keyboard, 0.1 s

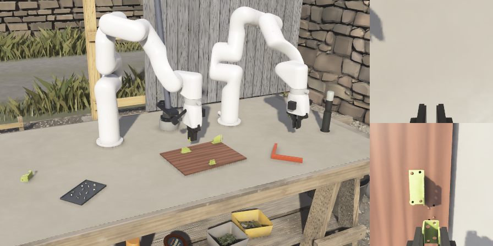R 40 689 1644, 0 100 0, -50 0 87, 16. L 538 671 1756, 7 100 0, 65 -4 -76, 10. Camera 765, 0 36 93, 100 -1 0

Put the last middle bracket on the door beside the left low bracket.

R> x8 L> d11 w19
